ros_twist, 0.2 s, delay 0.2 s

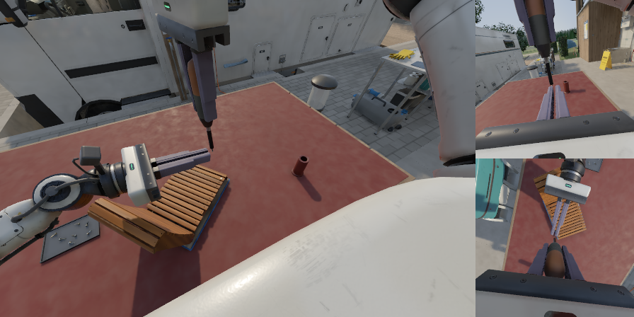R 424 -92 365, 0 0 -100, 98 21 0, 33. L 415 -68 243, 9 -98 -18, -100 -9 -3, 6. Base. Head -25 50. Camera 140 -33 546, 58 -27 -77, -42 -91 0

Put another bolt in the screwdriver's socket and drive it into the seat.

right_twist: {linear: {x: 0.031, y: -0.019, z: -0.159}, angular: {x: -0.01, y: 0.00, z: -0.45}}
right_gripper: {position: 0.000}
left_twist: {linear: {x: 0.046, y: 0.197, z: -0.006}, angular: {x: 0.68, y: -0.69, z: -0.25}}
left_gripper: {position: 0.009}
cmd_vel: {linear: {x: 0.000, y: 0.000}, angular: {z: 0.00}}
head: {pan: 0.00, tilt: 0.00}
